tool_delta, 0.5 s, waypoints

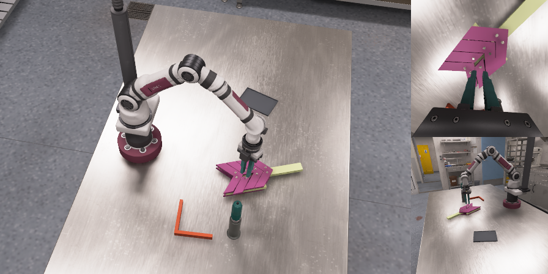R 161 1439 920, -6 99 -11, 77 -2 -64, 14. Camera 1514, 1 80 60, 100 -1 0

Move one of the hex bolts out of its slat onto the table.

R500500521505513542500
